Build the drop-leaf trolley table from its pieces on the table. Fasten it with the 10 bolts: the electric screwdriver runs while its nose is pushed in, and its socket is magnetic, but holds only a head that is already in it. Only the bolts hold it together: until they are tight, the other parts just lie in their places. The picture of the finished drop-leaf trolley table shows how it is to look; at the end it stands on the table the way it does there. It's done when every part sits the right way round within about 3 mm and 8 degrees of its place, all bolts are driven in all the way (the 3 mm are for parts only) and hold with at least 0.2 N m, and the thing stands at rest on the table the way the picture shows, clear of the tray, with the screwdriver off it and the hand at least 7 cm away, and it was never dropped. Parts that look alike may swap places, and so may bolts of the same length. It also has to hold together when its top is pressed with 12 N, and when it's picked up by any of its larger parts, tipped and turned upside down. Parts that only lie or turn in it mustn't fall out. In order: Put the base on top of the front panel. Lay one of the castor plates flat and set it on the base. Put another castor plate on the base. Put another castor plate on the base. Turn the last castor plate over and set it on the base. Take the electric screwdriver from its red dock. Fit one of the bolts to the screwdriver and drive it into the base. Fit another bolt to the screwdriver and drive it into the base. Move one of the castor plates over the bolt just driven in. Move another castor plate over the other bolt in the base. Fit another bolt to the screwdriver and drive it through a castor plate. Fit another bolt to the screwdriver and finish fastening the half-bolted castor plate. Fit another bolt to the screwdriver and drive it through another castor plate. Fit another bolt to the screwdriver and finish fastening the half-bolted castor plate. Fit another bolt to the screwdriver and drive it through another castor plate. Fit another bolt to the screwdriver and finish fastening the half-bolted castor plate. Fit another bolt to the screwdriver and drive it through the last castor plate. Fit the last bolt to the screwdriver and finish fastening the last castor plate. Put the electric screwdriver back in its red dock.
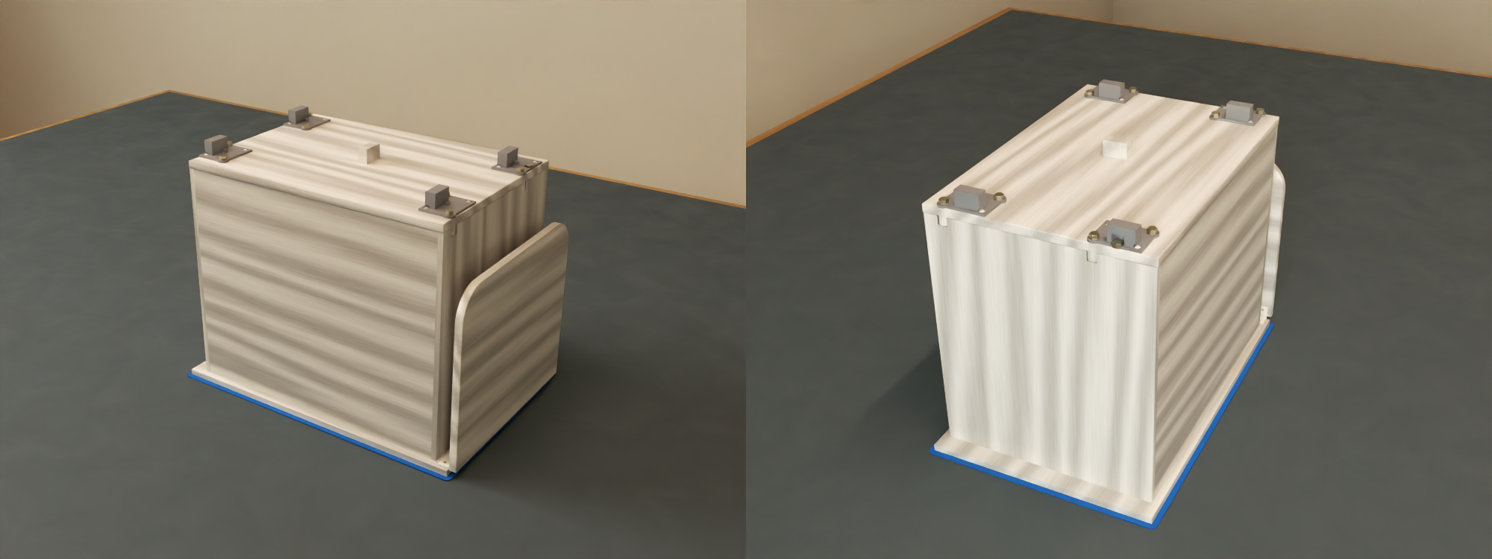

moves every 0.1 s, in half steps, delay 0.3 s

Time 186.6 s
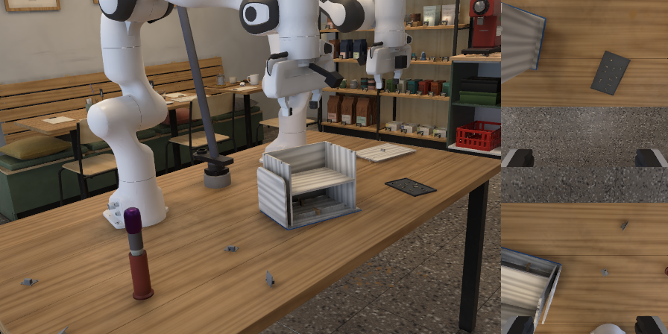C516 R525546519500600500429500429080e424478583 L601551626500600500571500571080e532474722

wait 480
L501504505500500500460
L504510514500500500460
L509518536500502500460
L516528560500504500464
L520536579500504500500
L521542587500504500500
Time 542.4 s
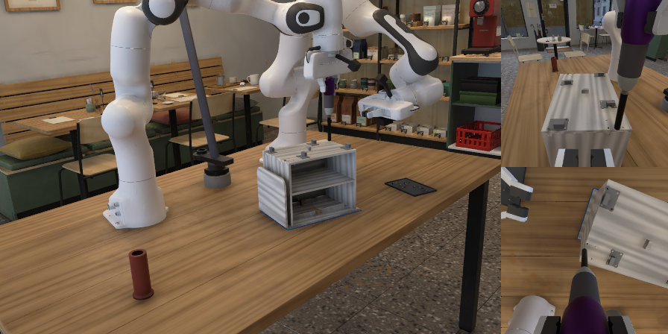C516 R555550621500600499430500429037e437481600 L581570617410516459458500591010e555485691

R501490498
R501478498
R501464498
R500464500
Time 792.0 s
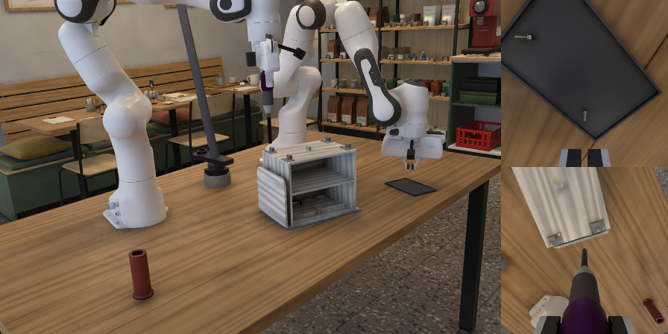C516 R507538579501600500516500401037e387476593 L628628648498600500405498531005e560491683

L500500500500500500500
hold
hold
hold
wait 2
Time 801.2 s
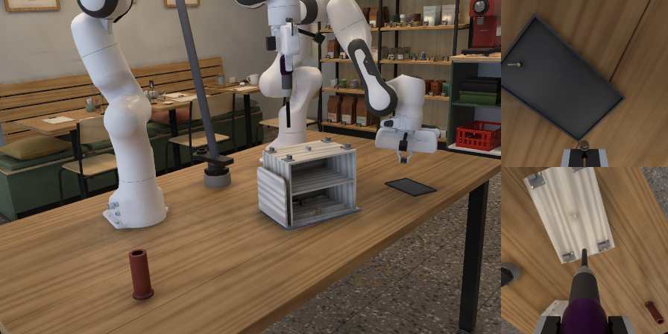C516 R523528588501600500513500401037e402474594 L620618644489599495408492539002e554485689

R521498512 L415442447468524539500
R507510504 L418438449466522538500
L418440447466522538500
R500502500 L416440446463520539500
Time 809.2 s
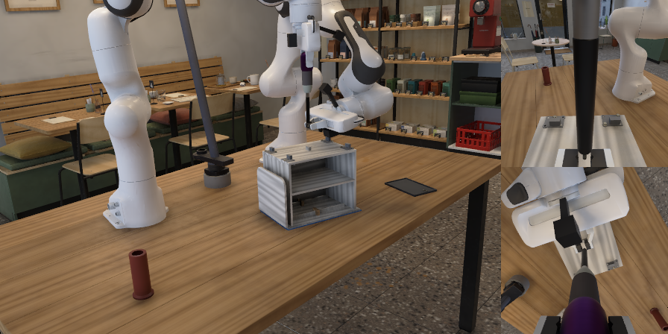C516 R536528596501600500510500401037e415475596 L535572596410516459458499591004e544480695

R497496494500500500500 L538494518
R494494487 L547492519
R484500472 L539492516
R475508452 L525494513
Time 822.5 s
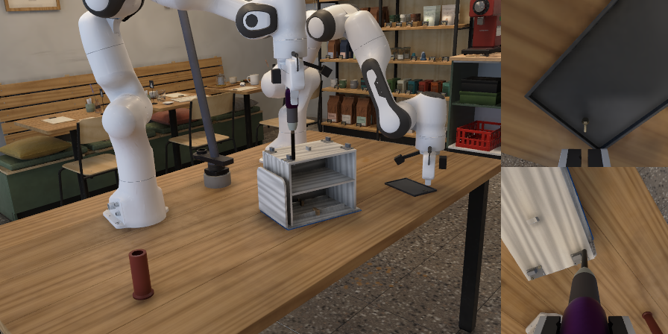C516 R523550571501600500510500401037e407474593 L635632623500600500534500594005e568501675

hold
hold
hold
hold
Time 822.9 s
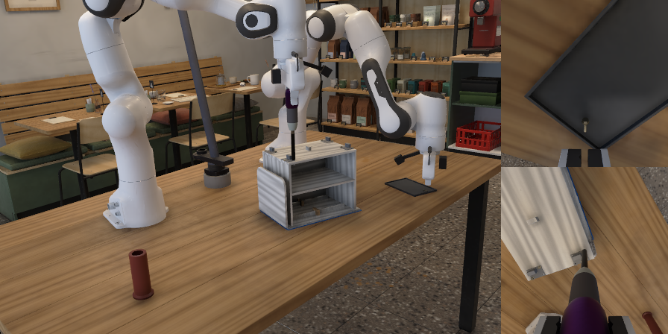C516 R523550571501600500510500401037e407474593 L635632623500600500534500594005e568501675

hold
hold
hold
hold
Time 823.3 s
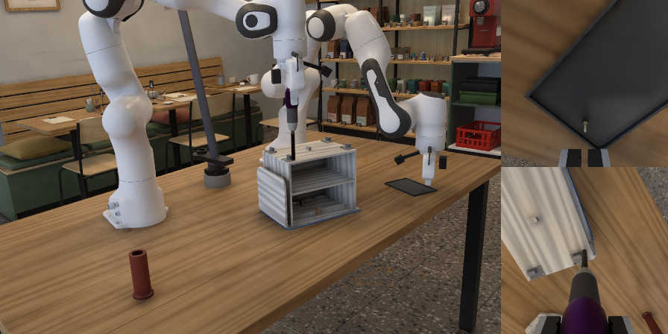C516 R523550571501600500510500401037e407474593 L635632623500600500534500594005e568501675

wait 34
R500504500 L502502501497500494500
R500500500 L503504502494500483500
R500494500 L502508501490500473500
R500490500 L500510500489500468500
R500480500 L500514500489500468500
R500468500 L500518500491502472500
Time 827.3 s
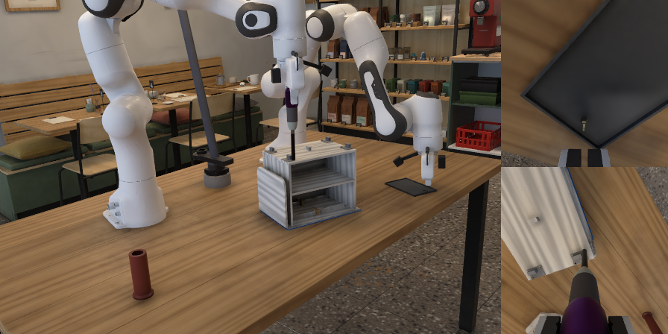C516 R523549571501600500510500401037e406474593 L635632623508600497533500594005e567501674

R500466500 L502518501495500481500
R500476500500500500500 L499514502498500492500
R502484501 L501506503499492497500
L498504503500482500500
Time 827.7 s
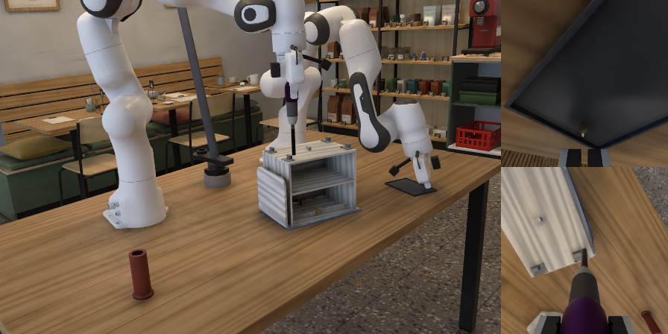C516 R523545571502600501510500401037e405474593 L636635623528595490534500594005e564503670

L495502504499464502500
L497502512500446500500
L496502511500442500500
L494502510503448499500
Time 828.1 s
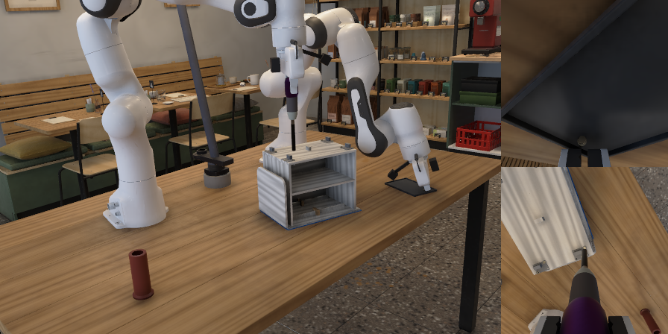C516 R523542571502600501510500401037e405474593 L635636624531595492524500597005e562505667

L496504507502466508500
L496506500498486520500
L501506503495496527500
L499508502494500534500
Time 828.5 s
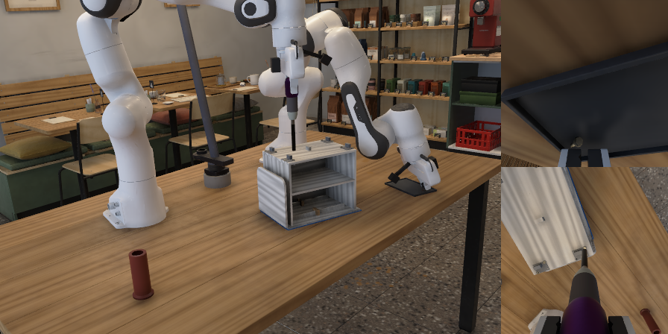C516 R523542571502600501510500401037e405474593 L635637626531595504486500599005e551508660

L498506499495500532500
L497506501495500527500
L497506501496500519500
R500498500 L499504502498500508495
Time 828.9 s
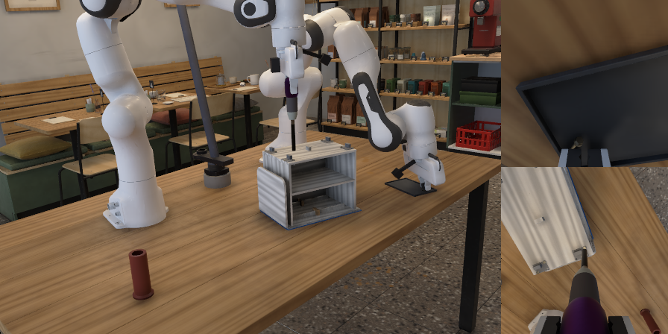C516 R523542571502600501510500401037e405474593 L635637626511599502482500598005e558506665

hold
hold
hold
hold
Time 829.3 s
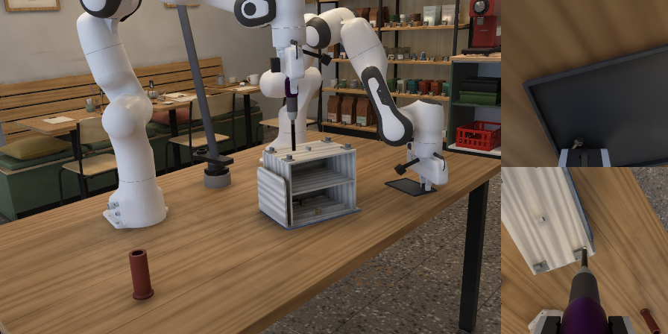C516 R523542571502600501510500401037e405474593 L634638626500600500482500598005e564505668

L500504500
hold
hold
hold
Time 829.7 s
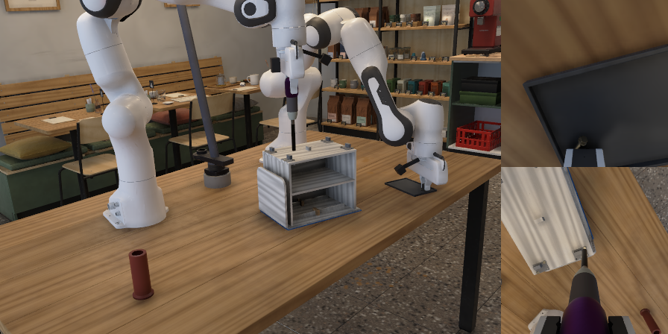C516 R523542571502600501510500401037e405474593 L634638626500600500482500598000e564505668

hold
hold
hold
hold
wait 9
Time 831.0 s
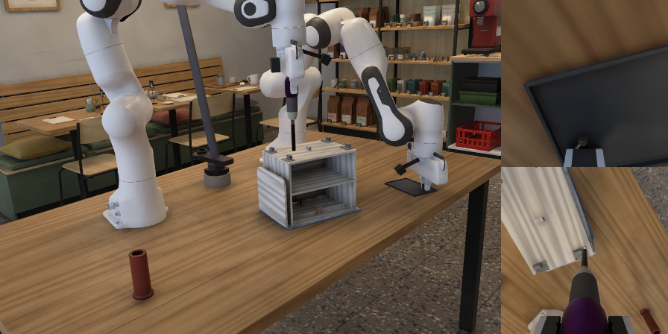C516 R523542571502600501510500401037e405474593 L634638626500600500482500598000e564505668

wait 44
L499504502500502500514
R500490500 L499504502500502500510
R501478503
R502468501 L498498499
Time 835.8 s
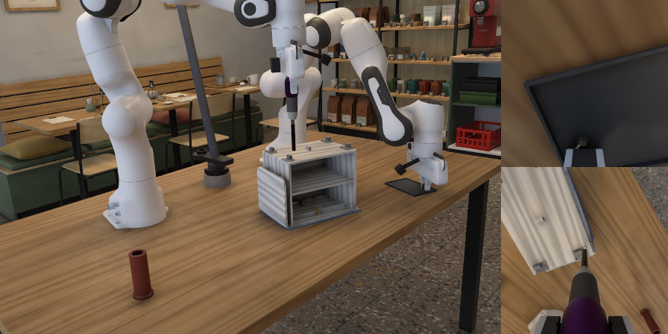C516 R523542571502600501510500401037e405474593 L634638626500600500482500598000e564505668

R500468500 L500488500
R499476497 L501476498500508500500
L500472496500524500500
L501480494500542500500
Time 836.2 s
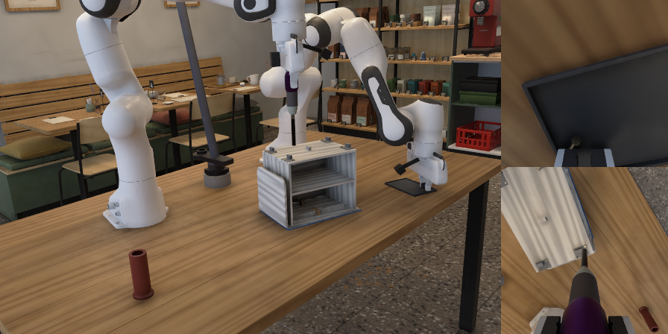C516 R523538571502600501510500401037e404474593 L634637626500600500483500598010e564505668

L501490494500558500503
L500496496500556500500
L500498496500540500500
L500498496500522500495
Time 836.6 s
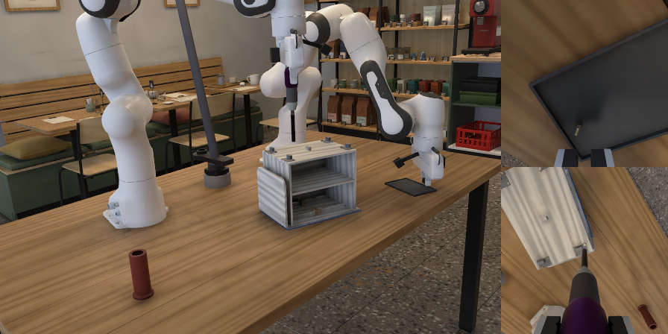C516 R523536571502600501510500401037e404474593 L634633625500600500505500600010e563502671

hold
hold
hold
hold
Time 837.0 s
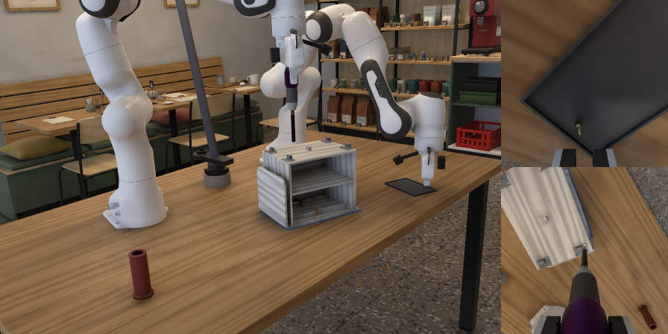C516 R523536571502600501510500401037e404474593 L634632624500600500531500595007e565502673

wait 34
L502502501500496493500
L502502501499492486500
L498506499496488479500
L501506498495486474500
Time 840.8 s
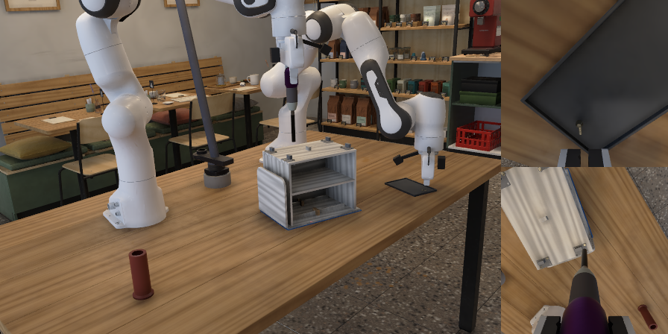C516 R523536571502600501510500401037e404474593 L634632624500600500531500595006e565501673

L500510500494484471500
L501510498494484471500
L503514499495488476500
L501516498497492482500
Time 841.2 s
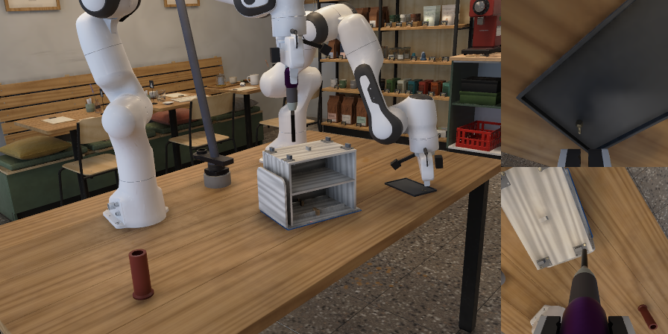C516 R523536571502600501510500401037e404474593 L635633624514599498523499597006e562502670

L500514500
L498512499500498496500
L501506503499490497500
L496504502500482500500
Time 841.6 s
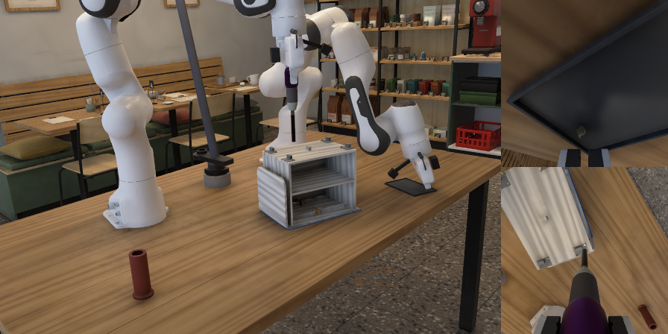C516 R523536571502600501510500401037e404474593 L635635624530595496513500599006e556506664

L494504506500470500500
L491504507499464502500
L492504505500472512500
L496502502499486521500
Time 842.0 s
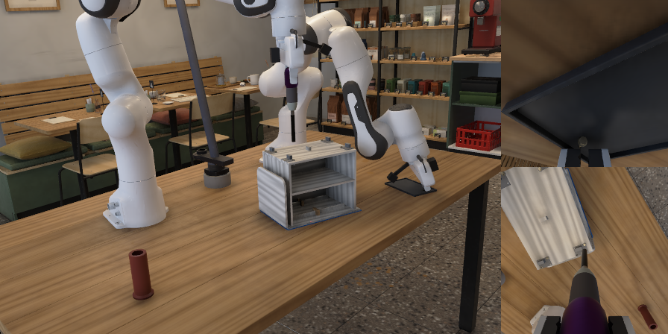C516 R523536571502600501510500401037e404474593 L635637624532595498506500600006e554508662

L499502502497496528500
L498504499494500534500
L500504500495500532500
L500504500495502527500
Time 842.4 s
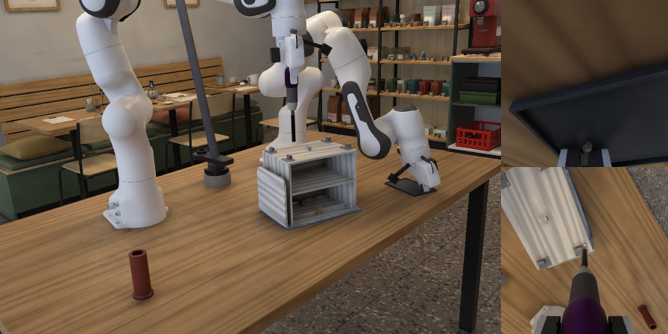C516 R523536571502600501510500401037e404474593 L634638625525597504486500599006e552508661

L498502499497502517500
L499502502498500508494
hold
hold
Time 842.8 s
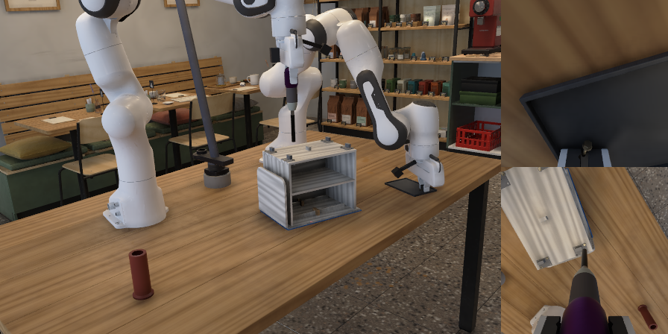C516 R523536571502600501510500401037e404474593 L633638625503600501486500599006e562506666

hold
hold
hold
hold
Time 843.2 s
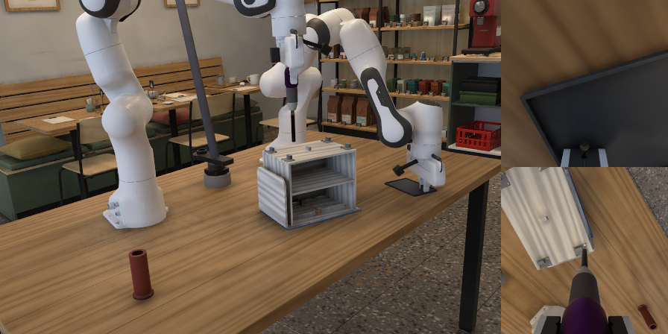C516 R523536571502600501510500401037e404474593 L633639625500600500486500599002e563506667

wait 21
R501496503 L501496498
R505488512 L499486497
R514478527 L499466497
R526466546499498502500 L496440500499500502500
R534456564499496502500 L485420498498498508500
R540448577500496500500 L461412491494496518500
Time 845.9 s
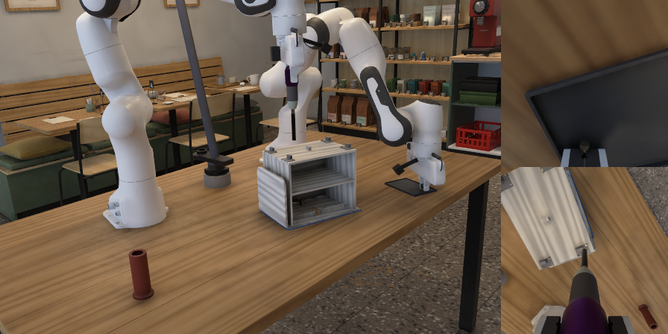C516 R524535573502600501510500401037e404474593 L633637625500600500486500599002e563505668

R539448579500496500500 L438416482489494526500
R533460566 L422428479486492536500
R524474546500498500500 L413438479483490544500
R513494526 L407442477483490548500
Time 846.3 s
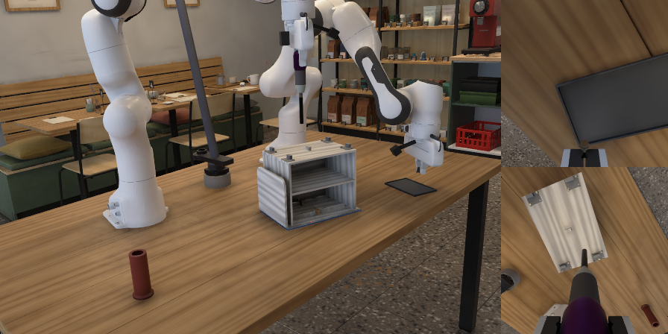C516 R532525587501600500512500401037e410474594 L627620624492600496484503599002e558495675

R505506512 L406442475483492548500
R501508503 L408442476484492546500
L410440475484492546500
R500498500 L410436475483492548500
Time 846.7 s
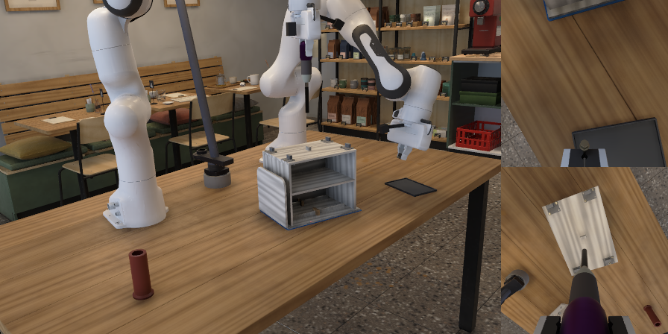C516 R536521595501600500514500401037e415475596 L609607619464592483476508597002e555487686

L409436474485494549500
L408438476486494547500
L408440476488494548500
L409438477487496550500
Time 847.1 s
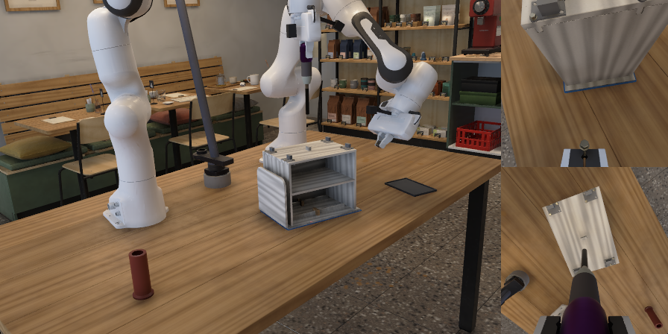C516 R536522596501600500514500401037e415475596 L590594614438573471467509594002e553483693

L407438477486496547500
L406442475487496546500
L406450470489498542500
L402468465491500534500
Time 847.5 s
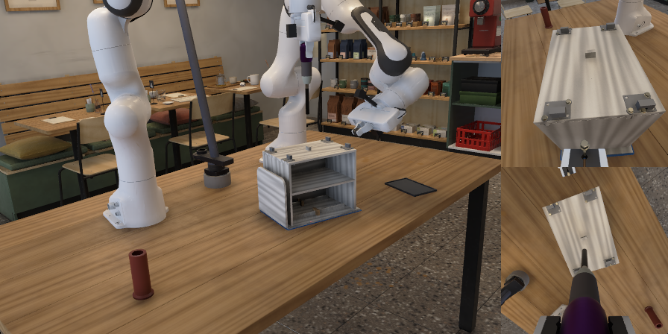C516 R536522596501600500514500401037e415475596 L570582609419546463461505592002e551481697

L401482463493500524500
L408494462496498514500
L425502465
L450504475
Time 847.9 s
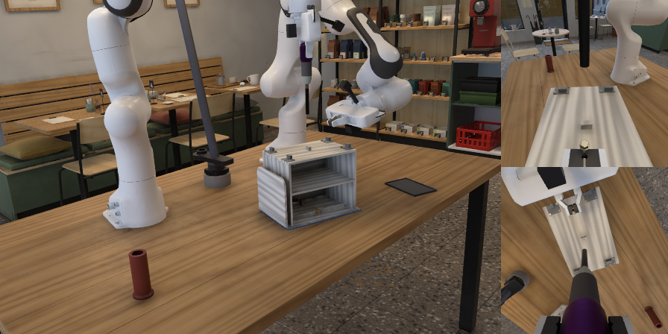C516 R536522596501600500514500401037e415475596 L550572602411521459459501591002e548480697

L471502485
L490500494
hold
L500500500
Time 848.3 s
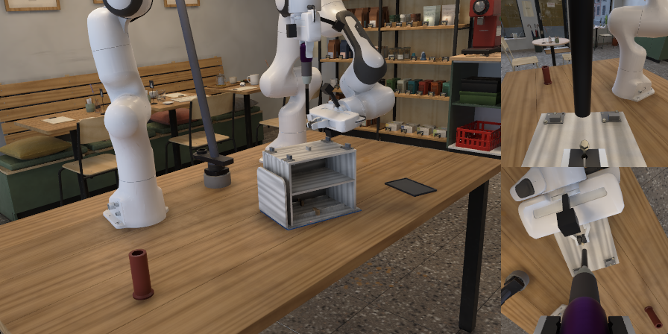C516 R536522596501600500514500401037e415475596 L536572596410517459458500591002e545480695

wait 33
R502502501
R502508501
R502516501
R502520501
R502518501
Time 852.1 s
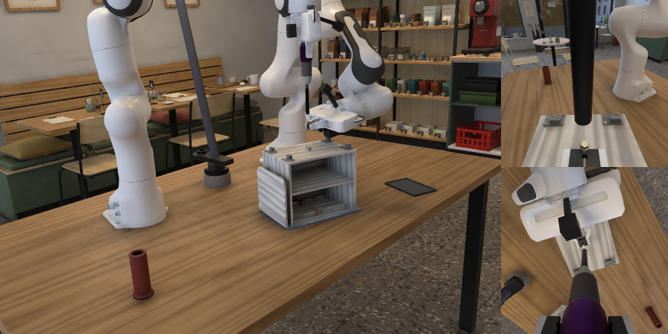C516 R536522596501600500514500401037e415475596 L536572596411517458458500591002e544480695

R502512501
R502506501
R502504501
R500504500
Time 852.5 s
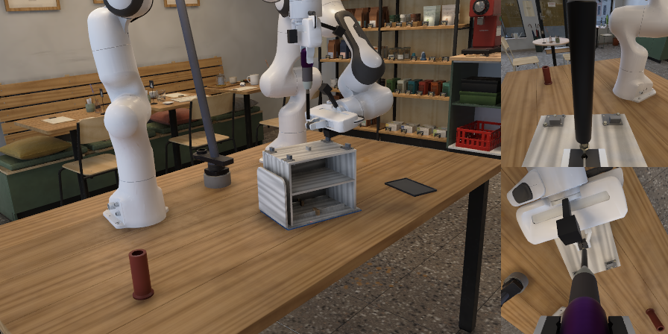C516 R536526596501600500514500401037e415475596 L536572596411517458458500591002e544480695

hold
R500502500 L498498499499500502500
R500502500
hold
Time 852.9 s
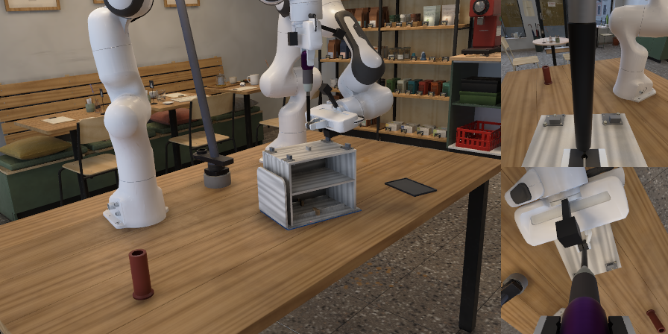C516 R537528596501600500514500401037e416475596 L536573596411517458458500591002e544480695

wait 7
R499500502
R499498502
R497498501
hold
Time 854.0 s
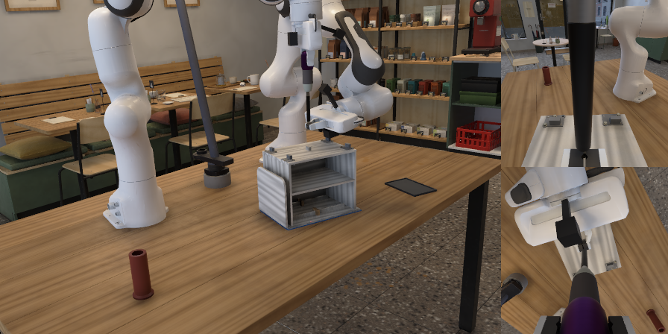C516 R537528596501600500514500401037e416475596 L535573596411516458458500591002e545480695

R498502499
R500502500
R500502500
hold
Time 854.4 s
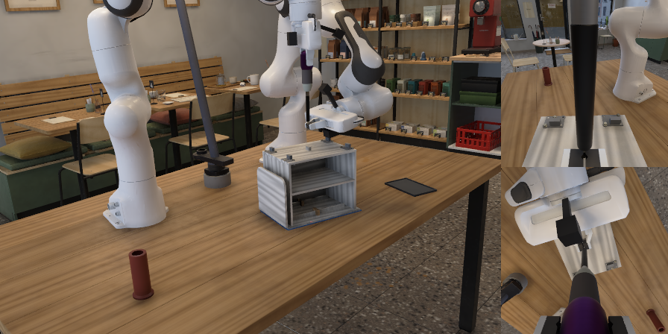C516 R536528596501600500514500401037e415475596 L535572596411516458458500591002e545480695

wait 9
L500500500500500500514
L500500500500500500508
hold
hold
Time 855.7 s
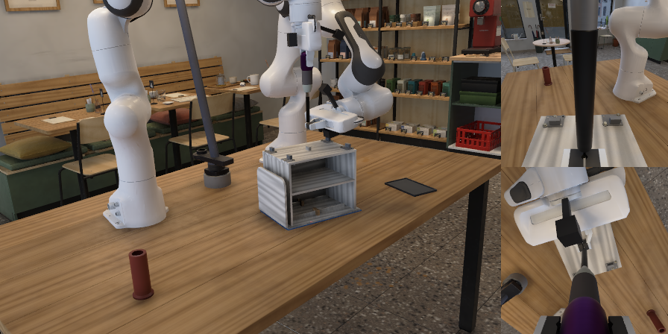C516 R536528596501600500514500401037e415475596 L535573596411516458458500591002e545480695

hold
hold
hold
hold
hold
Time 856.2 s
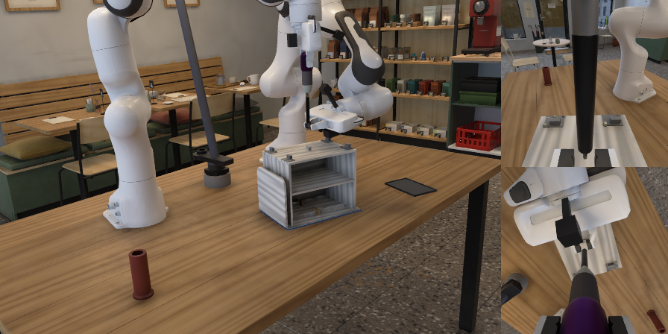C516 R536529596501600500514500401037e415475596 L535572596411516458458500591016e545480695

hold
L503498502
L513496505
R498498499 L525494513
R494494494 L539492521
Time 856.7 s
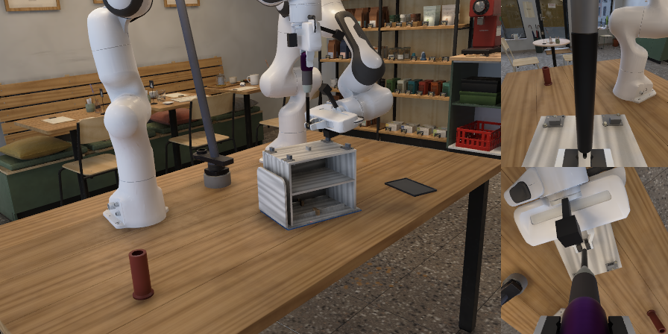C516 R536528596501600500514500401037e415475596 L535573596411516458458500591010e545480695

R484496484 L542492523
R470502468 L535494516
R456510453501500498500 L521498508
R444516441 L510500503
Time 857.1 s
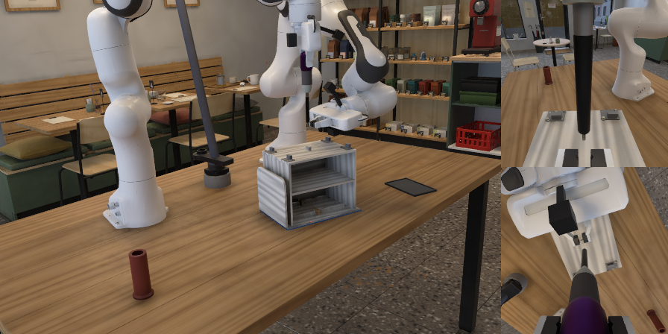C516 R536528596501600500514500401037e415475596 L540571598411516458458500591010e545480697

R438520436e442500484
R439526438
R449534449 L500500500
R468548467
